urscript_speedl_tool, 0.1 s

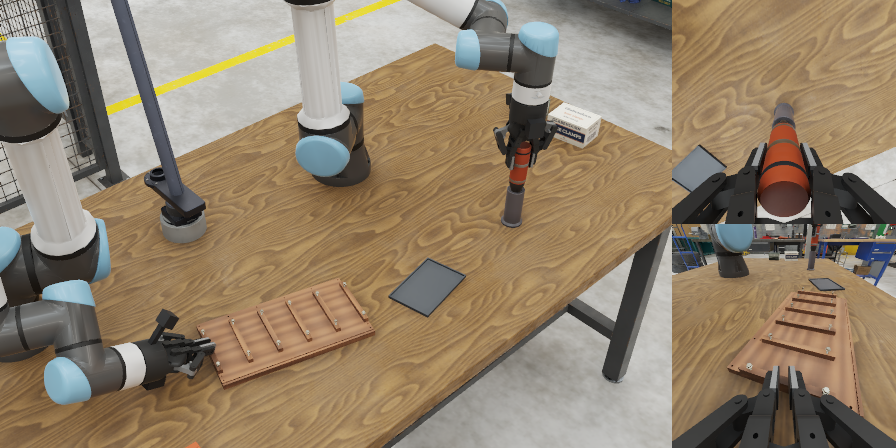R -279 1099 1005, 64 43 63, 70 0 -71, 10. L 373 965 1411, 0 100 0, 98 0 18, 38. Camera 1140, -2 63 78, 100 2 0

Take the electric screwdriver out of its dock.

speedl(in_tool([0.000, 0.000, 0.000, 0.00, 0.00, 0.00]), a=5) # right
rq_move(223) # right
speedl(in_tool([0.008, 0.004, -0.152, 0.00, 0.00, 0.00]), a=5) # left
rq_move(255) # left
